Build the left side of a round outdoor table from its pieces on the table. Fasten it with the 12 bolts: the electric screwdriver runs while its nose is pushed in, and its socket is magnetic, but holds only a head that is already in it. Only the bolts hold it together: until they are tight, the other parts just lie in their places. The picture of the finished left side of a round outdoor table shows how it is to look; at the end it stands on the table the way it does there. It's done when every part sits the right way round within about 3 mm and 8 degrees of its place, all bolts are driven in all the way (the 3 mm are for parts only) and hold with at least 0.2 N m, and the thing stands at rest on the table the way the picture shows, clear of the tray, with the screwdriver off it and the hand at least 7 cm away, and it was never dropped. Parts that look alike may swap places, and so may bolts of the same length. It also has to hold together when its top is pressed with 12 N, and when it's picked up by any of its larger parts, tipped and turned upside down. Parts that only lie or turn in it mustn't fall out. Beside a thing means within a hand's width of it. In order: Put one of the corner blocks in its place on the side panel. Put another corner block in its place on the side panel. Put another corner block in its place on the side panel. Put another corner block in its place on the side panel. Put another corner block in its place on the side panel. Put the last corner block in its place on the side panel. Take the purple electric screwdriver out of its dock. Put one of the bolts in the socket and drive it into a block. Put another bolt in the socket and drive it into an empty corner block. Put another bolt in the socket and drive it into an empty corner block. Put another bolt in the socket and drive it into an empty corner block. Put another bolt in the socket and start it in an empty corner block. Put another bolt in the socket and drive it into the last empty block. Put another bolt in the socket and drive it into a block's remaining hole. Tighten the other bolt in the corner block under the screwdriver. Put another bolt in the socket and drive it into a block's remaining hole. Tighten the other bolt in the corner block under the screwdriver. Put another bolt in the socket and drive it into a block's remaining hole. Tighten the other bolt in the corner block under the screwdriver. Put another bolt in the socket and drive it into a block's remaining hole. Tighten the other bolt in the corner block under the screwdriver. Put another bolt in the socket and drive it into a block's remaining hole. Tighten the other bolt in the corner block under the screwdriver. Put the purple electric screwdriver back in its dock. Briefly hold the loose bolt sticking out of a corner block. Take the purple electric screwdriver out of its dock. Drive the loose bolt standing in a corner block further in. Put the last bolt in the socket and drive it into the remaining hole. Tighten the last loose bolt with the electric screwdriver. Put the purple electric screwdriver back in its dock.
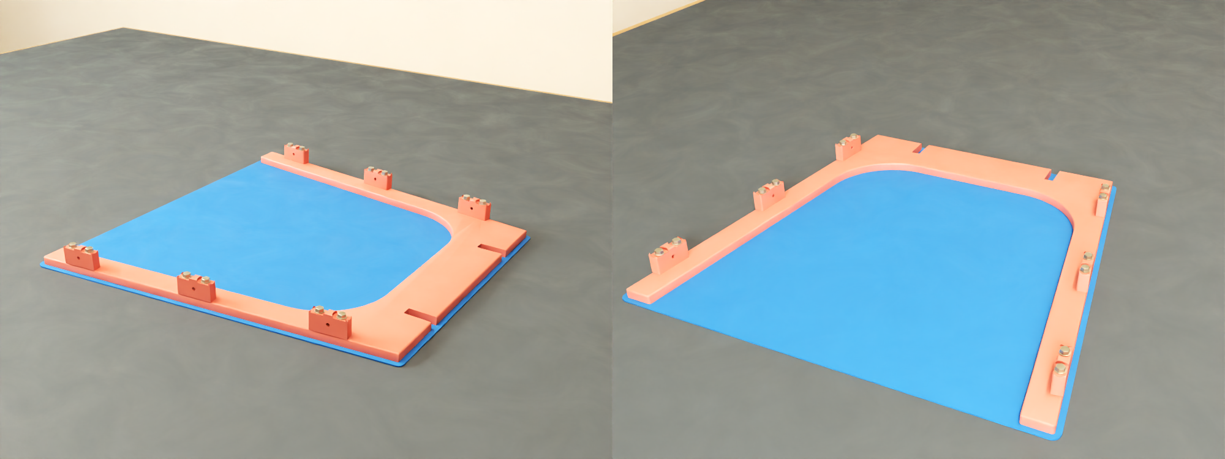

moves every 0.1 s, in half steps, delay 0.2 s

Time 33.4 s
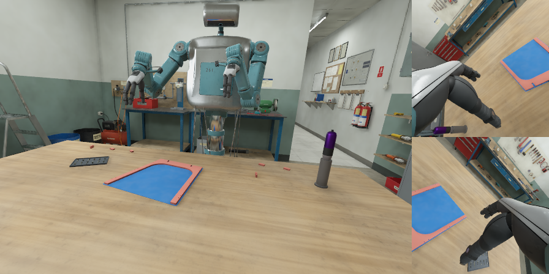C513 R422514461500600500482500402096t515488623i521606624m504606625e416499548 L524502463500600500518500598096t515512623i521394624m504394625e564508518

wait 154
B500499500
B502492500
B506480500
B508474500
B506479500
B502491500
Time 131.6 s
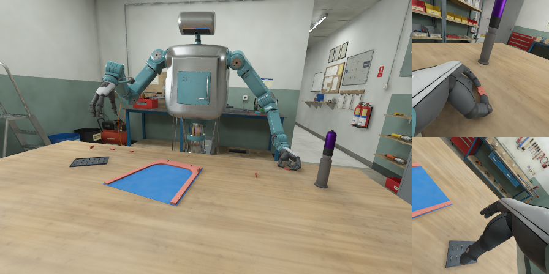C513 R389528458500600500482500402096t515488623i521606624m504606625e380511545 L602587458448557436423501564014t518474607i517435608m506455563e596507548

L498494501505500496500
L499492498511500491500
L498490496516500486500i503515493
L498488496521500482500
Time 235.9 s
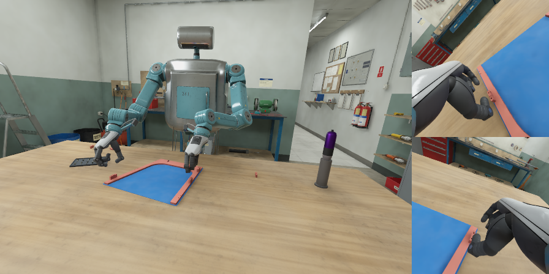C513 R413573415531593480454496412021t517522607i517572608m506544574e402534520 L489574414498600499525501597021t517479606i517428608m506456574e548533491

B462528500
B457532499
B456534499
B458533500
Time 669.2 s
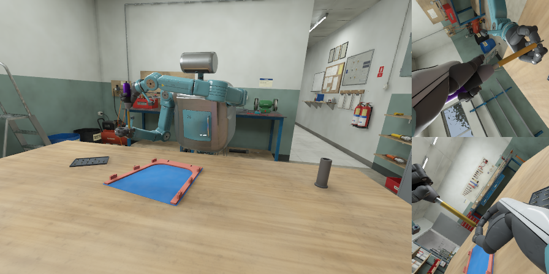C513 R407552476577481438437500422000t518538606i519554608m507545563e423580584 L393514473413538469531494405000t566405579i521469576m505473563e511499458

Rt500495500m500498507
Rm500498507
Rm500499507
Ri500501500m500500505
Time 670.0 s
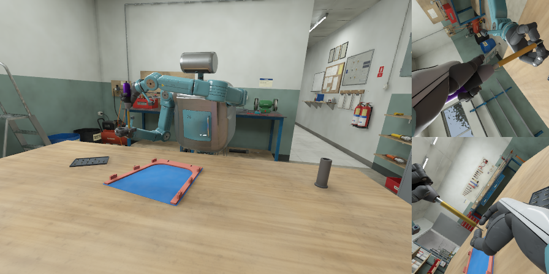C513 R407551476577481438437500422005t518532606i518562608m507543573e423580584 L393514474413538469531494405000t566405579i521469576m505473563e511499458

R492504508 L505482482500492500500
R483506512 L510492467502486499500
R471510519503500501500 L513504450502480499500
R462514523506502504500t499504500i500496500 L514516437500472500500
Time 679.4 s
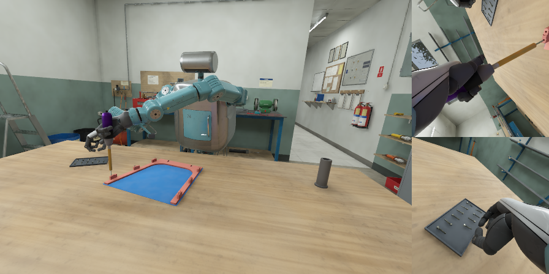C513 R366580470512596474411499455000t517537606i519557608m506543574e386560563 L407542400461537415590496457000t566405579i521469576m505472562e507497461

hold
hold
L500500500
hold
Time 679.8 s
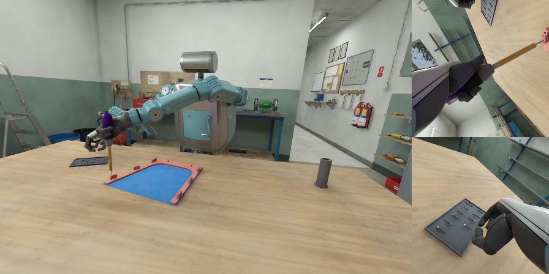C513 R366580470512596474411499455000t517537606i519557608m506543574e386560563 L408542400461537415590496457000t566405579i521469576m505472562e507497461

L501502502
L501502502
L500506500
L500508500
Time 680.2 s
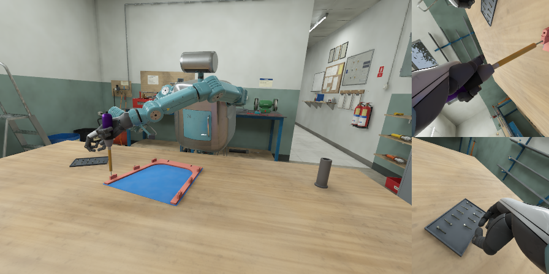C513 R366580470512596474411499455000t517537606i519557608m506543574e386560563 L408543401461537415590496457000t566405579i521469576m505472562e507497461

L501508502
L501504502
L501504502
L501502502
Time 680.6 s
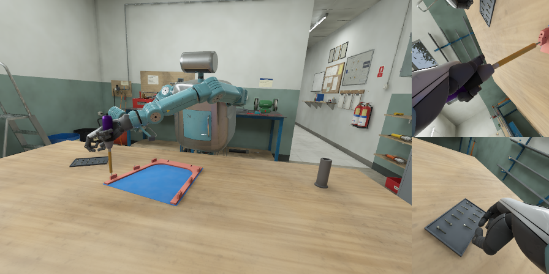C513 R366580470512596474411499455000t517537606i519557608m506543574e386560563 L408545401461537415590496457000t566405579i521469576m505472562e507499461

L501502502
L501502502
hold
hold
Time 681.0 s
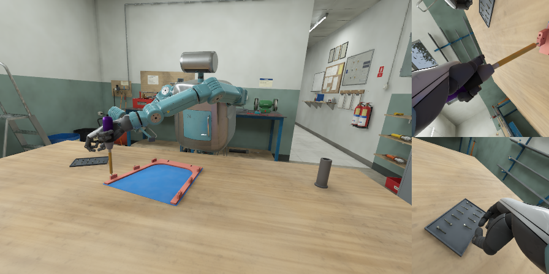C513 R366580470512596474411499455000t517537606i519557608m506543574e386560563 L408545401461536415590496457000t566405579i521469576m505472562e507499461

L500500500
L500502500
hold
L501502502
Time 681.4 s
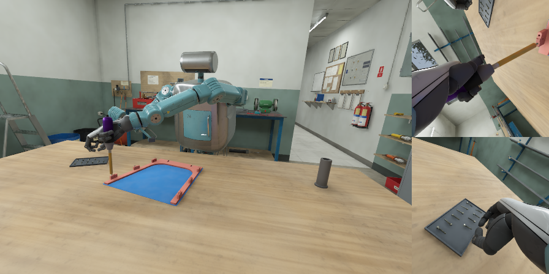C513 R366580470512596474411499455000t517537606i519557608m506543574e386560563 L408546401461537415590496457000t566405579i521469576m505472562e507499461

L500498500
hold
L500498500
hold
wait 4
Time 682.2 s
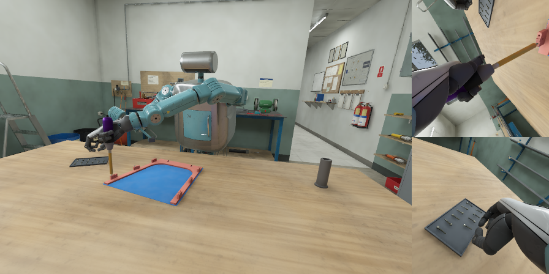C513 R366580470512596474411499455000t517537606i519557608m506543574e386560563 L408546401461537415590496457000t566405579i521469576m505472562e507499461

L502502499
L502506499
L500510500
L500512500
L500512500
L500512500
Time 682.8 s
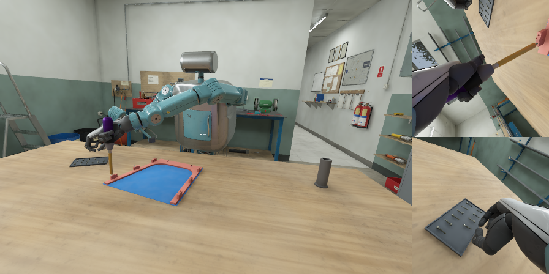C513 R366580470512596473411499455000t517537606i519557608m506543574e386560563 L408546401461537415590497457000t566405579i521469576m505472562e507500461

hold
L500510500
hold
hold
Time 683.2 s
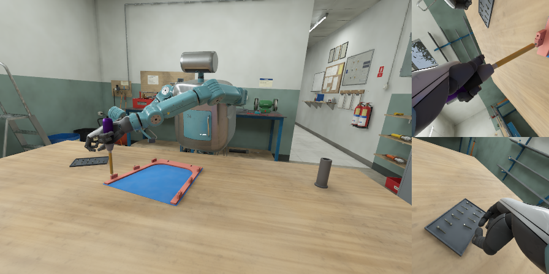C513 R366580470512596473411499455000t517537606i519557608m506543574e386560563 L408547401461538416590497457000t566405579i521469576m505472562e507501461

hold
hold
L498508501
hold
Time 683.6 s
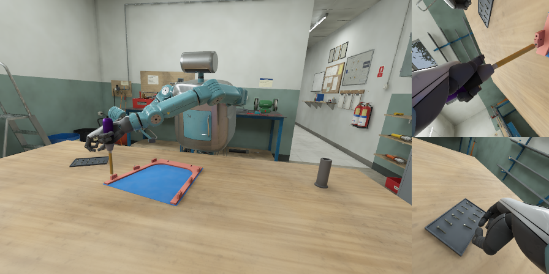C513 R366580470512596473411499455000t517537606i519557608m506543574e386560563 L408547400462538416590496457000t566405579i521470575m505472562e507501461

hold
L497510503
hold
L497510503
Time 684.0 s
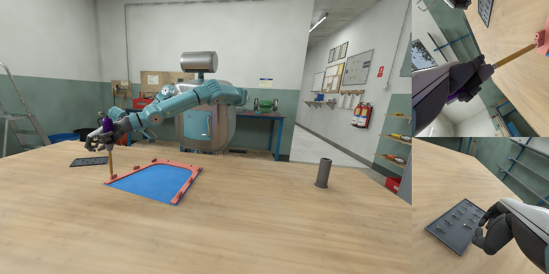C513 R366580470512596473411499455000t517537606i519557608m506543574e386560563 L408547400462537416590496457000t566405579i521470575m505472562e507501461

L499508503
L501508502i501500493
hold
L503508501
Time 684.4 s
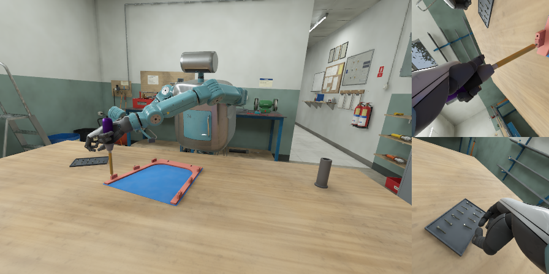C513 R366580470512596473411499455000t517537606i519557608m506543574e386560563 L408547401462538416590496457000t566405579i521470575m505472562e507500461

hold
hold
L500510500
hold
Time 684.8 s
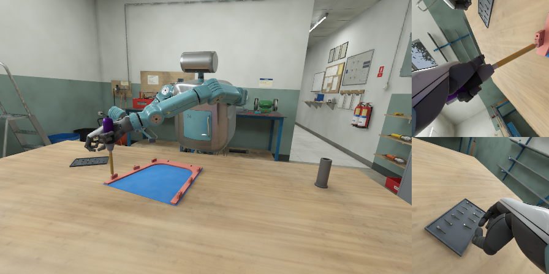C513 R366580470512596473411499455000t517537606i519557608m506543574e386560563 L408547400462537416590496457000t566405579i521470575m505472562e507500461

hold
hold
hold
hold
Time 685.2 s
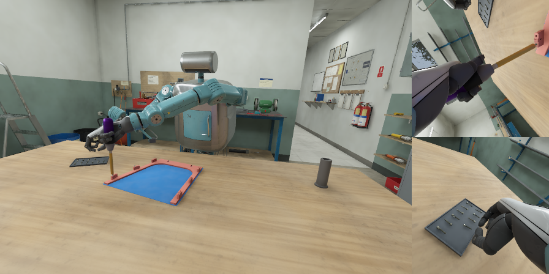C513 R366580470512596473411499455000t517537606i519557608m506543574e386560563 L408547400462538416590496457000t566405579i521470575m505472562e507500461

hold
hold
hold
hold
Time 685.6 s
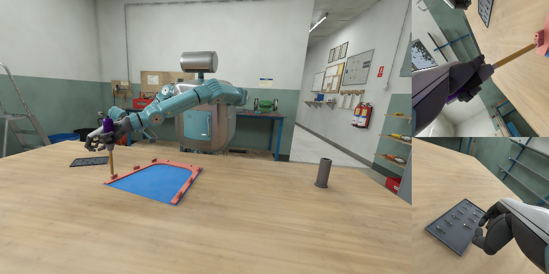C513 R366580470512596473411499455000t517537606i519557608m506543574e386560563 L408547400462538416590496457000t566405579i521470575m505472562e507500461

hold
hold
hold
hold
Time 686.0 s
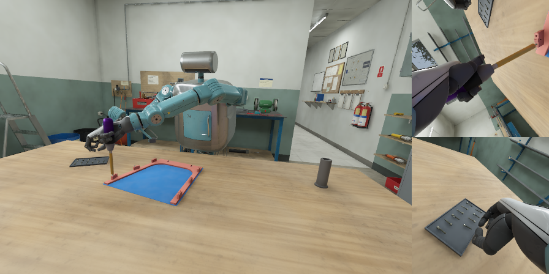C513 R366580470512596473411499455000t517537606i519557608m506543574e386560563 L408547400462538416590496457000t566405579i521470575m505472562e507500461

hold
hold
hold
hold
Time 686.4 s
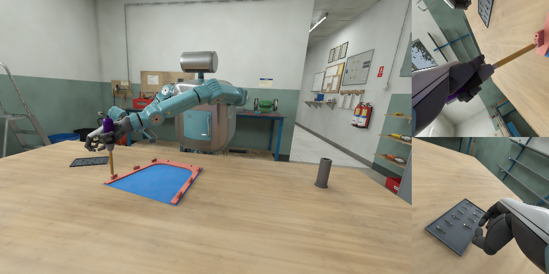C513 R366580470512596473411499455000t517537606i519557608m506543574e386560563 L408547400462538416590496457000t566405579i521470575m505472562e507500461

hold
hold
L495510502
L493510503
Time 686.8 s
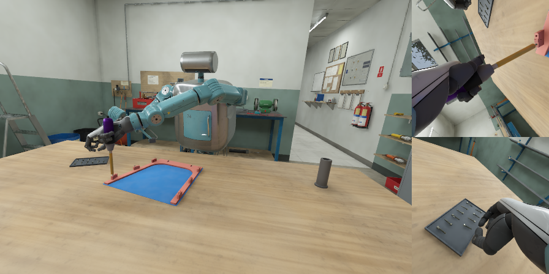C513 R366580470512596473411499455000t517537606i519557608m506543574e386560563 L408547400462538416590496457000t566405579i521470575m505472562e507500461

hold
hold
hold
L499510503
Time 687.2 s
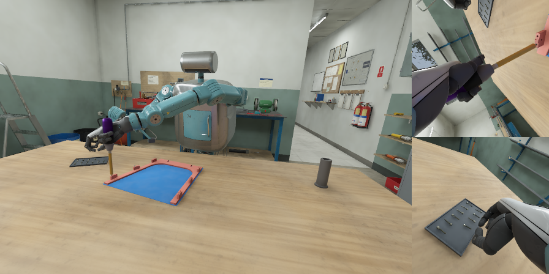C513 R366580470512596473411499455000t517537606i519557608m506543574e386560563 L408547400462537416590496457000t566405579i521470575m505472562e507501461

L497510503
hold
L498510505
hold
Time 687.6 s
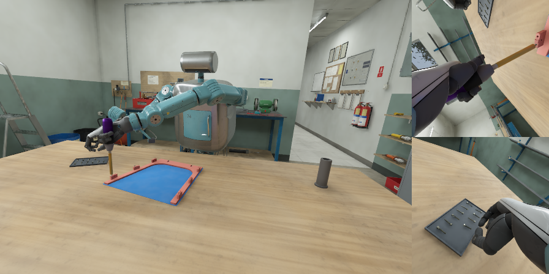C513 R366580470512596473411499455000t517537606i519557608m506543574e386560563 L407547400462537416590496457000t566405579i521470575m505472562e506501461

hold
L501510502
Li500500492
L502508499
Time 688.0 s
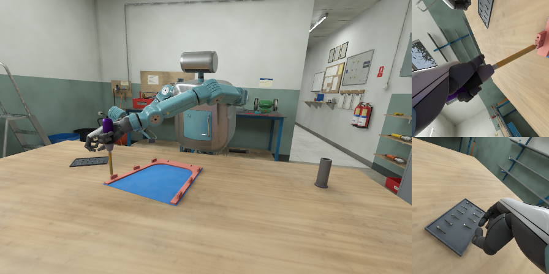C513 R366580470512596473411499455000t517537606i519557608m506543574e386560563 L407547401462537416590496457000t566404579i521470576m505472562e506500461

L502508499
L501510497
hold
hold
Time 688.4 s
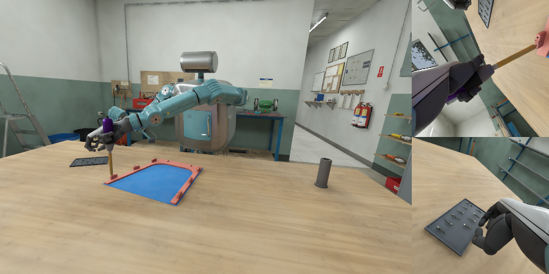C513 R366580470512596473411499455000t517537606i519557608m506543574e386560563 L408547401461537416590497457000t565404578i521470575m505473562e507501461

L497508499
hold
hold
L498508501
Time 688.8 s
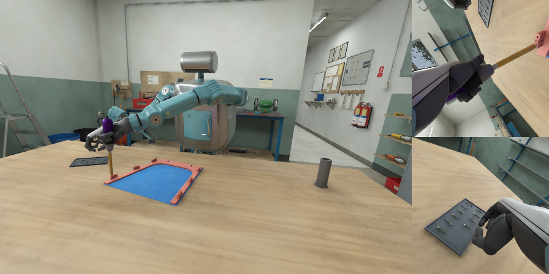C513 R366580470512596473411499455000t517537606i519557608m506543574e386560563 L407547400462538416590497457000t566404579i521470575m505473562e506502461

hold
L498508501
hold
hold
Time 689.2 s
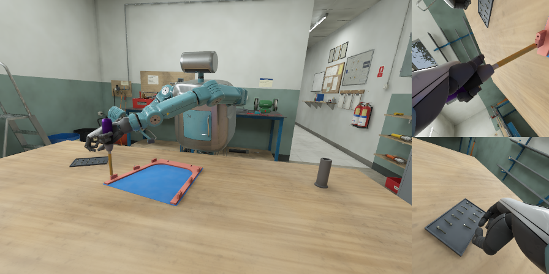C513 R366580470512596473411499455000t517537606i519557608m506543574e386560563 L407547400462538416590497457000t566404579i521470575m505473562e506502461

hold
hold
hold
hold
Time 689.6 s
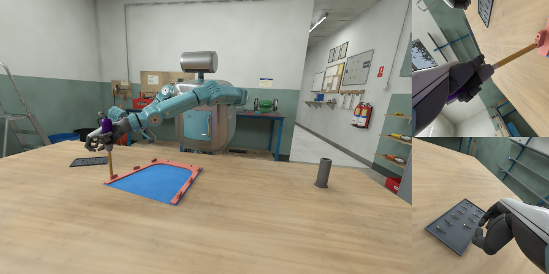C513 R366580470512596473411499455000t517537606i519557608m506543574e386560563 L407547400462538416590496457000t566404579i521470575m505473562e506502461

hold
L499504503
L499502503
hold
